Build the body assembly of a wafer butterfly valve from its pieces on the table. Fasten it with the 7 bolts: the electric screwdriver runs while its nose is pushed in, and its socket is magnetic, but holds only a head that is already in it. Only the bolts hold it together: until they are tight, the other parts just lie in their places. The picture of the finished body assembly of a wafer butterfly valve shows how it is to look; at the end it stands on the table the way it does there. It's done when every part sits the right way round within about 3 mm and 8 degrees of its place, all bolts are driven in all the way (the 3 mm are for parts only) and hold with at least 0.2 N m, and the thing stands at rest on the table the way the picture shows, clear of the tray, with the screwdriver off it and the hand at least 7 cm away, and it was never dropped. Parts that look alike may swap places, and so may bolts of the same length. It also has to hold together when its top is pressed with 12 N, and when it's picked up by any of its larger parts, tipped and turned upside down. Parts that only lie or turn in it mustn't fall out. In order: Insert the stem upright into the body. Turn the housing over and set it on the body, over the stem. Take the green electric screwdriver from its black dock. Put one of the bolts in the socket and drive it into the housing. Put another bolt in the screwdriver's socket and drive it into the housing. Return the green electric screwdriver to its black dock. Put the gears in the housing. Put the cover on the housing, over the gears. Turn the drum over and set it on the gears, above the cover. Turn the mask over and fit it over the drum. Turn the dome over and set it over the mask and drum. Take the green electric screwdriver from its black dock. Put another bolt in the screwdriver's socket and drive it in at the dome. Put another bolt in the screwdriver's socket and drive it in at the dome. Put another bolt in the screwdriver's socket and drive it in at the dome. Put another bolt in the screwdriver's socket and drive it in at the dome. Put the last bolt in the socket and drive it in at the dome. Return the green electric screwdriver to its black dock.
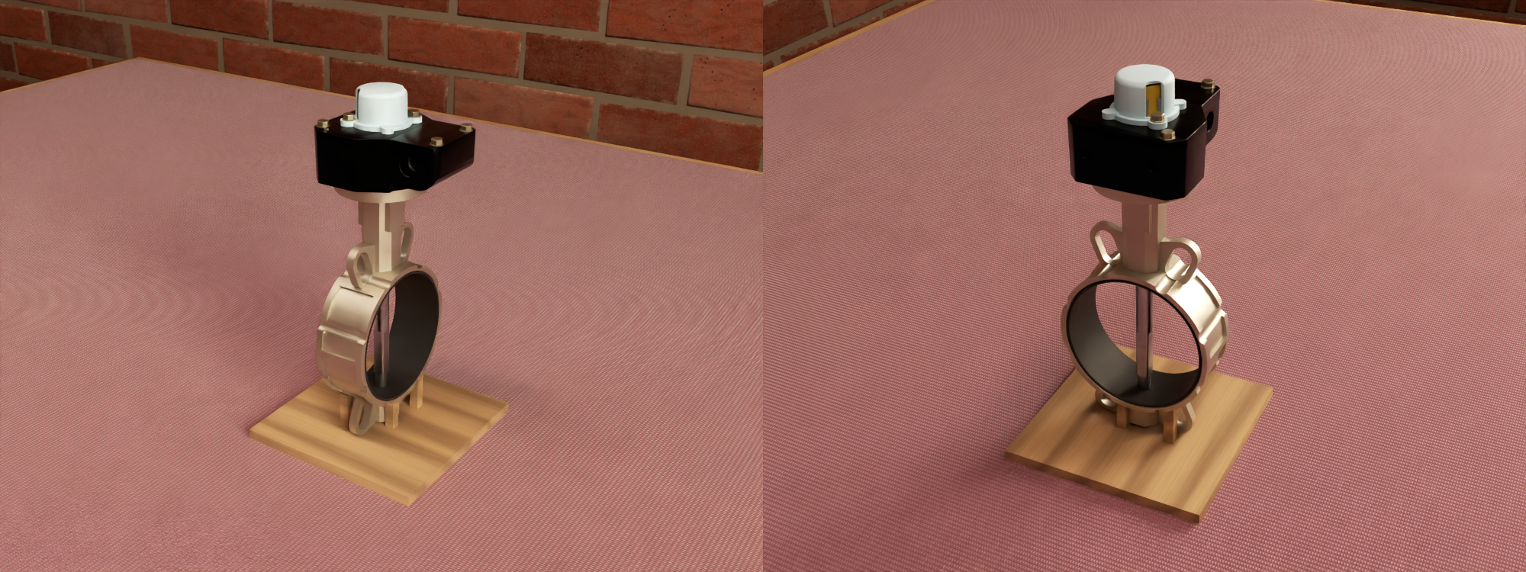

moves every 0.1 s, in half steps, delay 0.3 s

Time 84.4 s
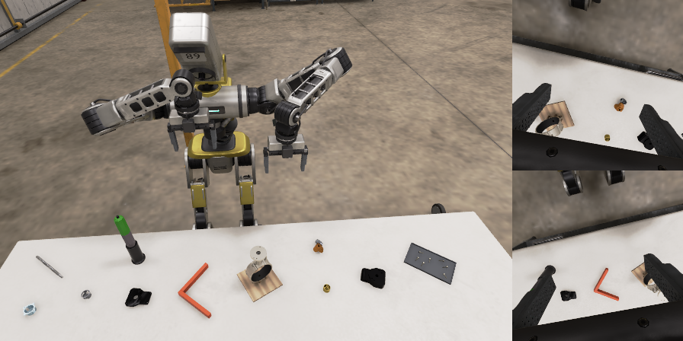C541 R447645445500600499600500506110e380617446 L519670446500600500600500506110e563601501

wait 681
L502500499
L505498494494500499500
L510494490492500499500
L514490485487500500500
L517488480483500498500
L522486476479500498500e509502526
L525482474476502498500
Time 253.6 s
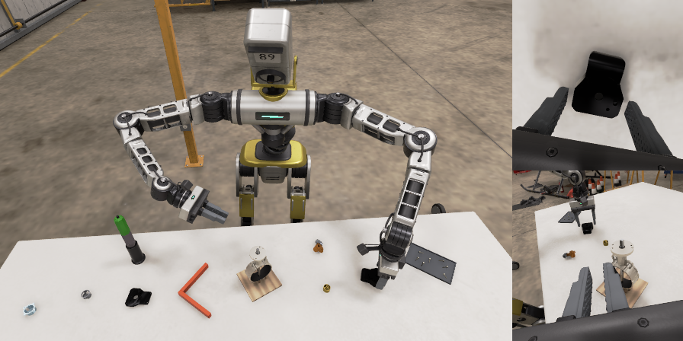C541 R471682404590535473475491404016e384641476 L594732382499600500531500595071e619640439

hold
L500500500500500500460
L500500500500500500460
L500500500500500500490
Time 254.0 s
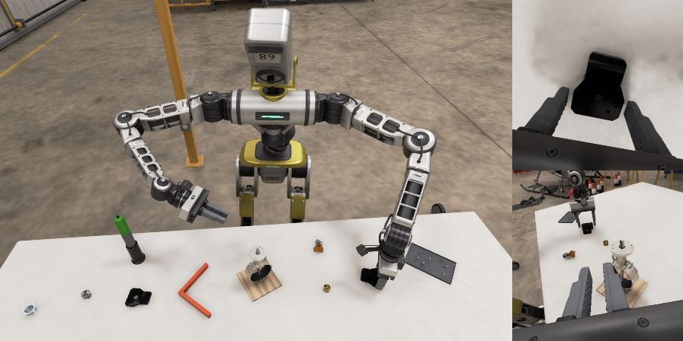C541 R471682404590535473475491404016e384641476 L594733382500600500531500595070e619641439

L500500500500500500490
L500500500500500500490
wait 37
R500496500496498501505 L500496500
R501486502484494505500 L500482500
R504476505472490509507 L496464501500498503500
R505466506461486511500 L484450505502494509500
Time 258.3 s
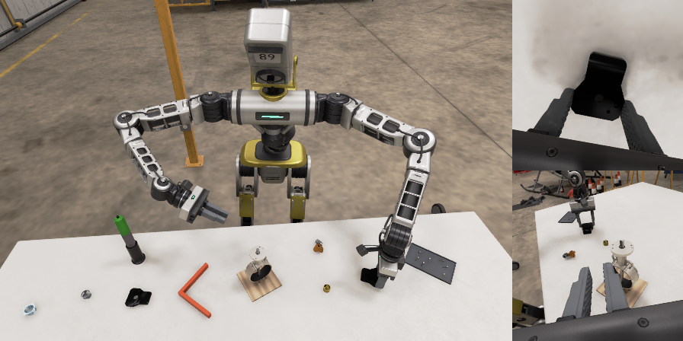C541 R471682404590535473475491404016e384641476 L594733382499600500531500595058e619641439

R503460508455484513509 L469446508506488515500
R504456509449482515500 L450444513512482523500
R506454508448480517509 L432442516515476531500
R506452508446480515500 L417442519520472537500e501490502
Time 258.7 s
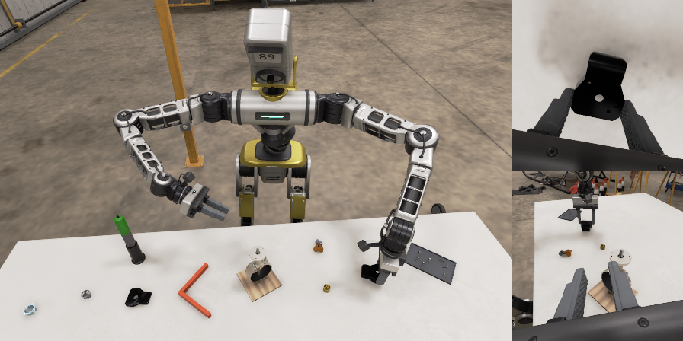C541 R472676405590535473485467407037e383640478 L591725383495600501528501596058e622637441

R506454511445480516508 L410444520525468541500
R506456511446480518500 L405444520528468541500
R506454508448480517509 L405444520530470540500
R506452508448480517500 L407440522533472541500
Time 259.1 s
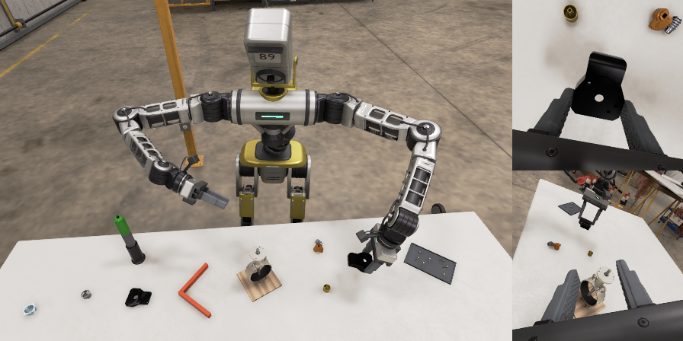C541 R473667406589535472501436424046e383639480 L578714386474596509513494599058e622635442

R504452509448482517508 L408438521534472539500
R504454509448482517500 L410438520537474537500e491506492
R508460507452482516506 L412438518540476537500
R512468506460484513500 L412438518540480537500
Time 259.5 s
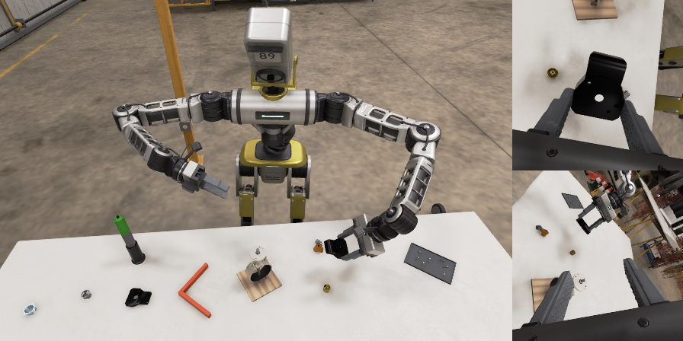C541 R474657408589535471521412457063e382637482 L558701391443580520495473596058e621637441

R517478502467488509500 L413438520542482536500
R518488497479492505500 L413434520543484535500e484516485
R519496496490496503500 L414434519546488535500
R518502494 L413434517546490535500
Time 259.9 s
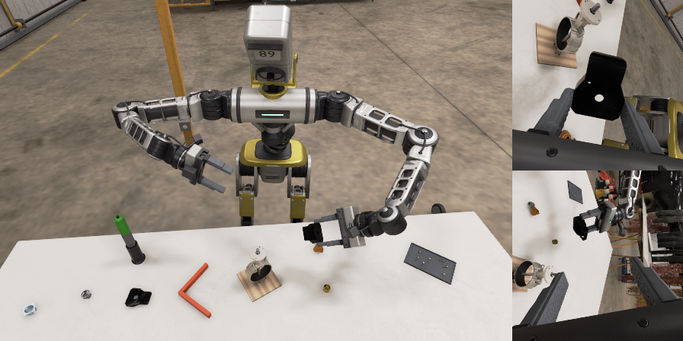C541 R476647410589535470536407498077e382635482 L536685395418550528491440579058e618640438

R516506495498500501504 L414434519546494535500
R508504497 L416436518548496534500e468530477
R502500499500500500497e502500499 L419436518547498533500
L421438518545502531500
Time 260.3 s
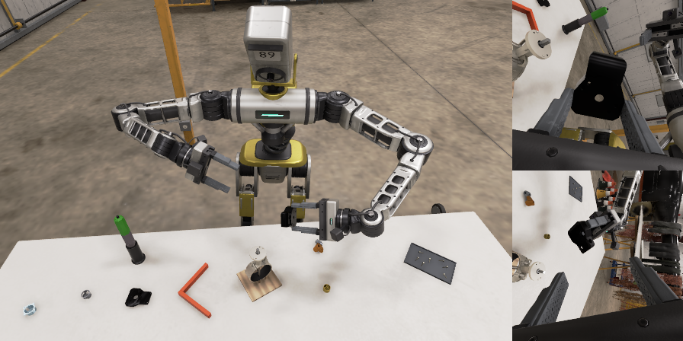C541 R480646409589534470538408506077e383636479 L519673399407520532502418557058e615644435

L429442515540504530500
L441454511535504527500
L458464507526504518500
L478480504513502510500
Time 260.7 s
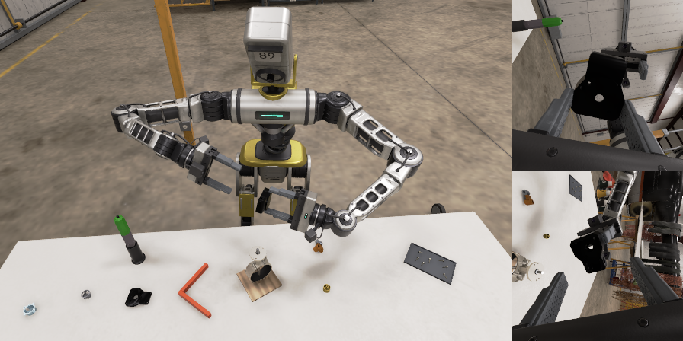C541 R481647409589534469538408507078e383635478 L501658403407485532524406525058e606651430

hold
L501500502500500500500
hold
hold
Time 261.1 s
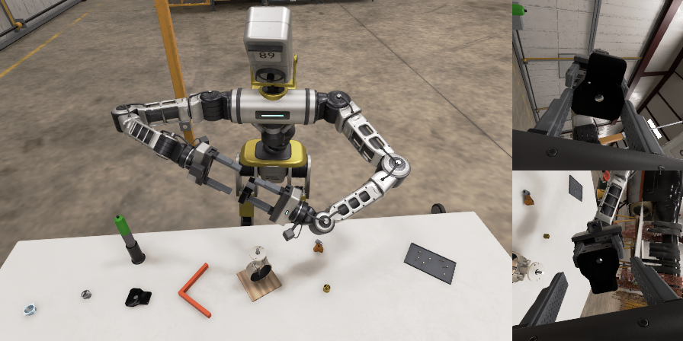C541 R481647409589534470538408507078e383636478 L491651405411465530538408505058e599657428

hold
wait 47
R500500500500500500496
R506502498
R516506495500500500494
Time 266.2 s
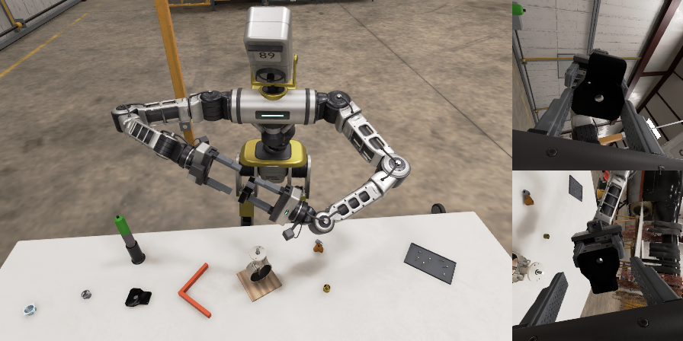C541 R481647409589534470538408507078e383636478 L491651405411465530538408505058e599657428

R524508489
R526508488
R524508489
R521506492
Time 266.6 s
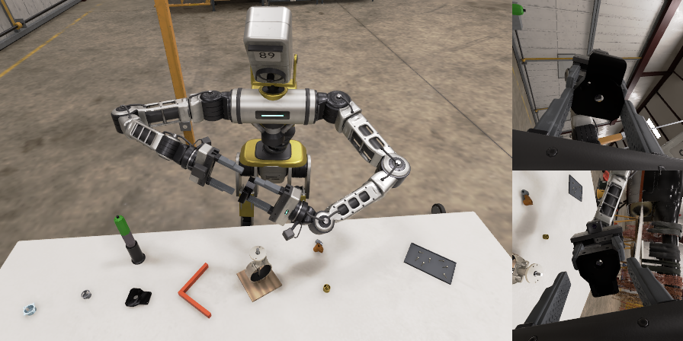C541 R484648408589534470538408507071e384636476 L491651405411465530538408505058e599657428

R518506494
R514506495503500500503
R508504497
R503500500500500500495
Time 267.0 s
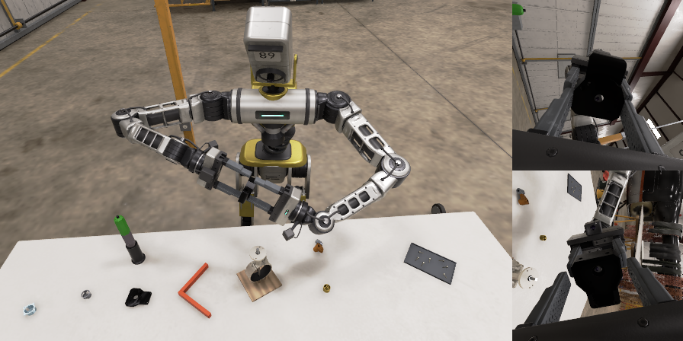C541 R489649406589534470538408507071e386636470 L491651405411465530538408505058e599657428

hold
hold
R500500500500500500460
R500500500500500500460
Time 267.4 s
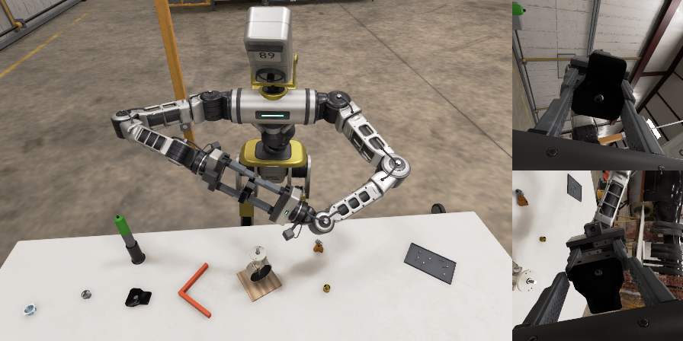C541 R490650406589535470538408506069e387636469 L491651405411465530538408505058e599657428

R500500500500500500490
R500500500500500500490
R500500500500500500490
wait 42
L500500500500500500514
L500500500500500500512
L502500499
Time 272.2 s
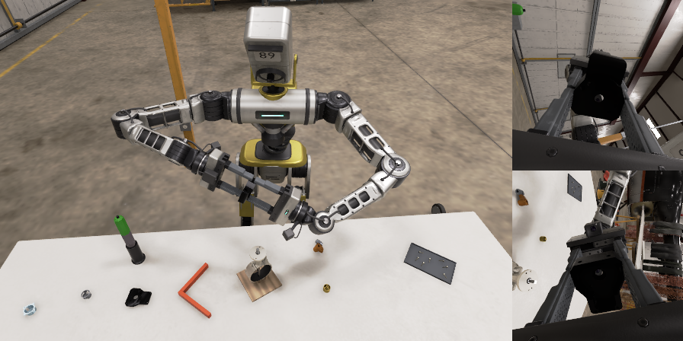C541 R490650406589535470538408506058e387636469 L491651405411465530538408505058e599657428

L512504496
L526510491
R502500499 L540514487498496497500
R502502499500500503500 L550516487494494492500
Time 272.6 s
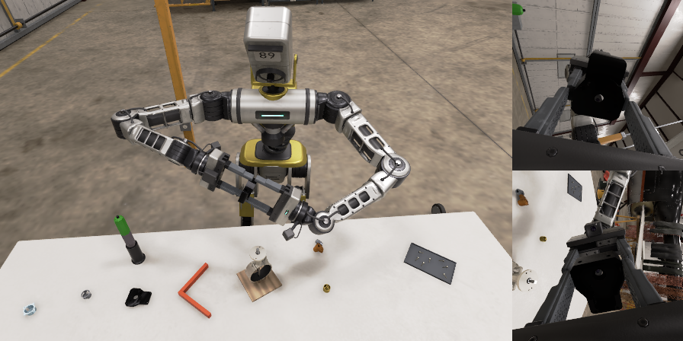C541 R490650406589535470538408506058e387636469 L491651405411465530538408505070e599657428

R504508495498498511500 L556514488488488487500
R504518489497496520500 L562512489483480480500
R507528482495494531500 L567510490477474472500
R509536476495490541500 L571510492471472467500
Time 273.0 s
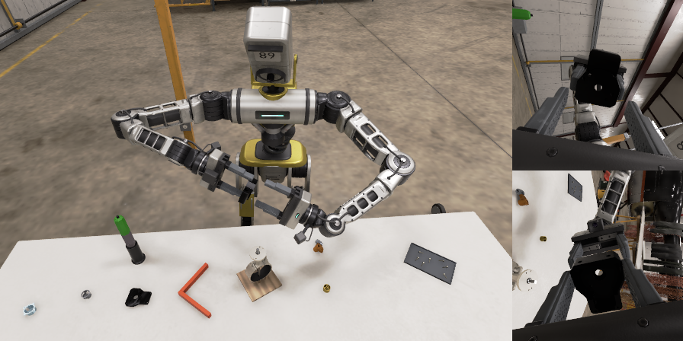C541 R490650405589535470539408506058e387635468 L500653402409468528535407508070e605656431

R510544470494486549500e542458439 L575510494467472462500
R508550467496482555500 L577510493467474459500e563438568
R508550467497480557500 L575508494469476458500
R508548467499478556500 L570506493470480460500
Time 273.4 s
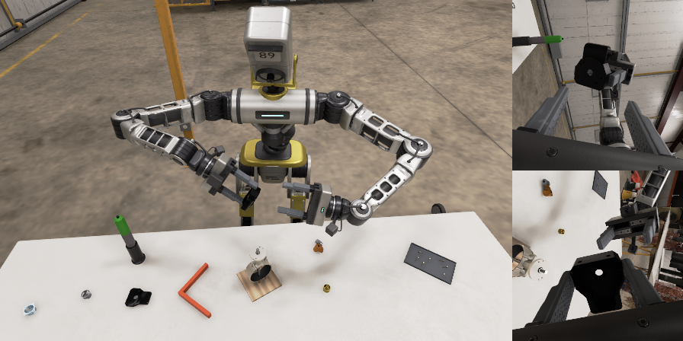C541 R492657401578557474561422512058e394628457 L516656400401495512509406532070e624644445

R508546467501476554500 L561504495475484466500
R506546468503476555500 L549504496481488471500
R506544468505474554500e597472443 L528504497490494483500
R507542470507474550500 L509502498
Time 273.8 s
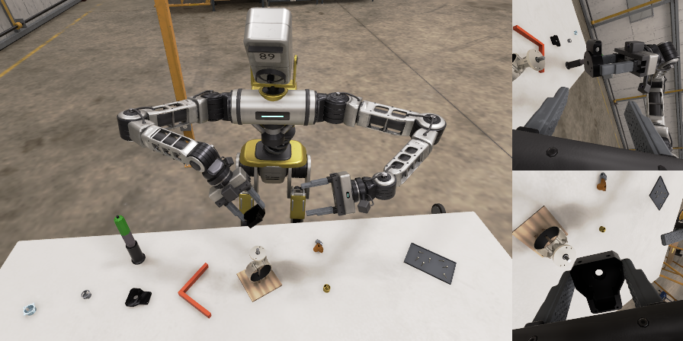C541 R494668393550585484585454525058e409621442 L532658399404526492474419552070e633635459

R505542474508476544500 L500500500499500498500
R503542478508480534500
R504534485507486522500
R501530492502492513500 L500500500
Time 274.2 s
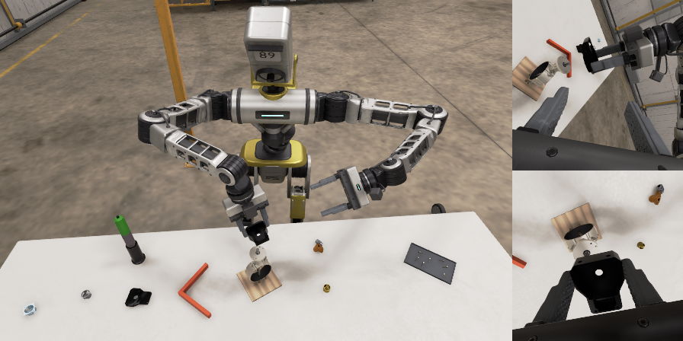C541 R495678386516599495590488541058e431617430 L537658398407535486463426556070e634633462

R500526497500496507500
R500520500
R502512499
hold
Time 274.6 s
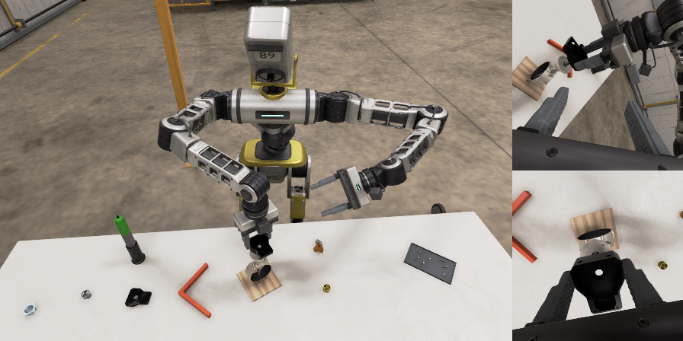C541 R496686383500600499587500549058e440620427 L537658398407535485463426556070e634633462

R500500500
hold
hold
hold
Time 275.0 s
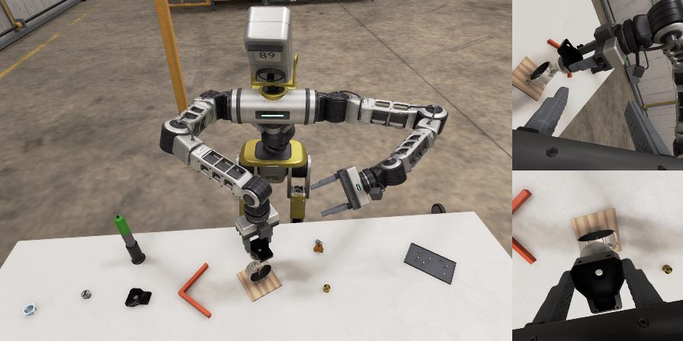C541 R496688383500600500587501550058e440621427 L537658398407535486463426556070e634633462

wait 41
R498500504500496500500
R493502510502488499500
R490504510503488500500
R495506506501492502500
R500506503
hold
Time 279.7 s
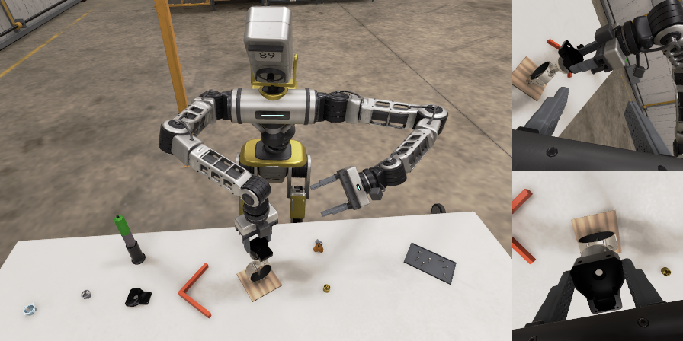C541 R495688385500600500584500554058e438621427 L537658398407535486463426556070e634633462

R500502500
hold
R498502501
hold
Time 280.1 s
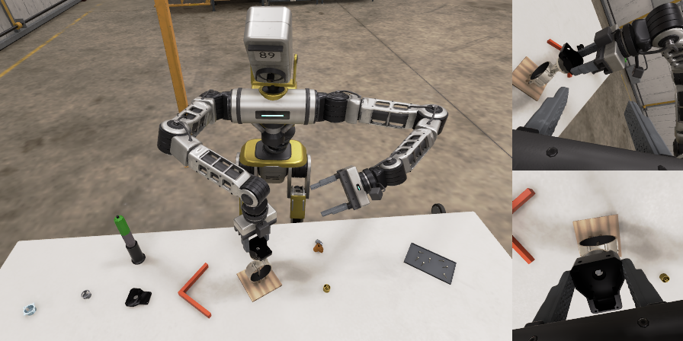C541 R494689385499600500583500556058e438622427 L537658399407535486463426556070e634633462

hold
R497504500
R498504497
hold
R502504499
hold
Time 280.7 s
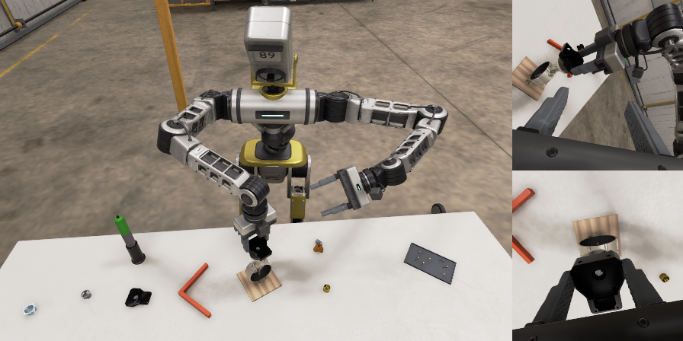C541 R494689385500600500583500556058e438622427 L537658399407535486463426556070e634633462

R503498500
R501498502
R500500503
R498500501
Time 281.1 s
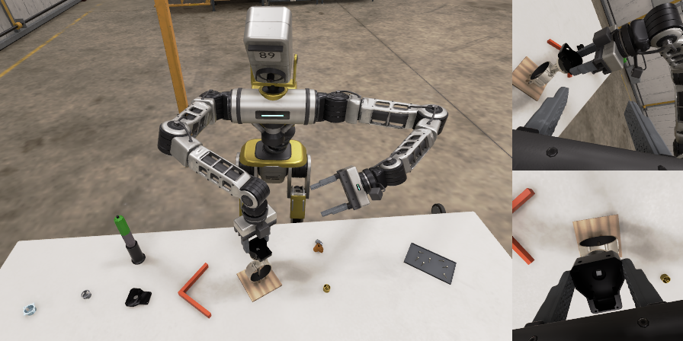C541 R494690385499600500583500556058e438622427 L537658398407535486463426556070e634633462

R497500500
hold
R500502500
hold
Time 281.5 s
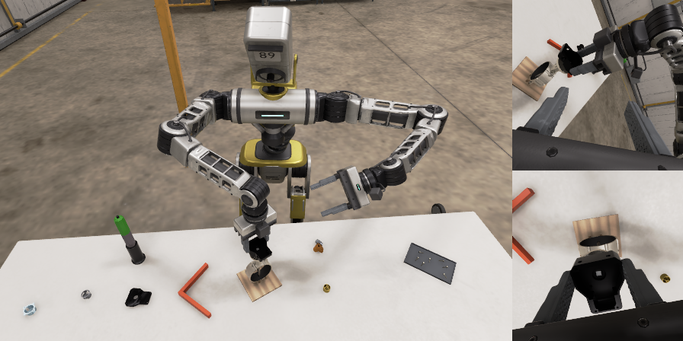C541 R494690385499600500583500556058e438622427 L537658398407535486463426556070e634633462

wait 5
R500502500
R500508500
R500512497
R500512497
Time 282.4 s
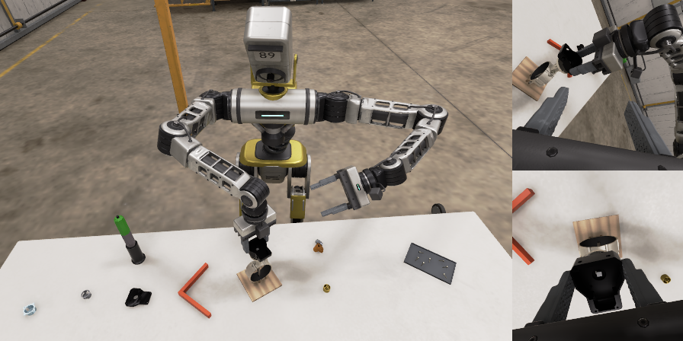C541 R494690385499600500583500556058e438622427 L537658398407535486463426556070e634633462

R500510500
R500510500
R500508500
hold
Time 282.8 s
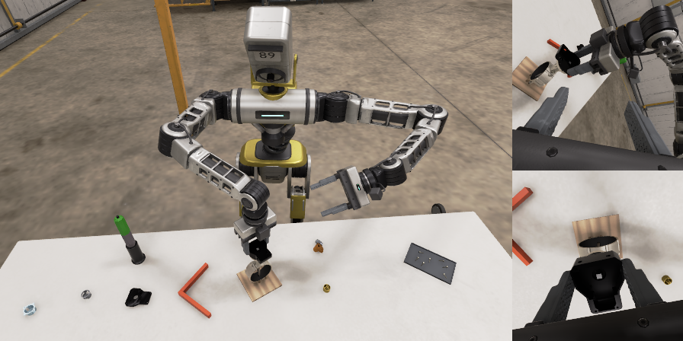C541 R494692385499600501583500556058e438623427 L537658398407535486463426556070e634633462

R500506500
hold
hold
hold
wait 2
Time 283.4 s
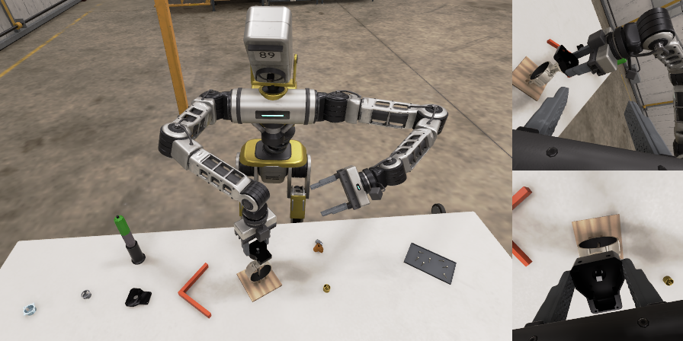C541 R494693385499600500583501556058e438624427 L537658399407535486463426556070e634633462

R500506500502502499500
R501504502502506499500
R501504502500508500500
R501504502500508500500
R501504502502506499500
hold
R500502503
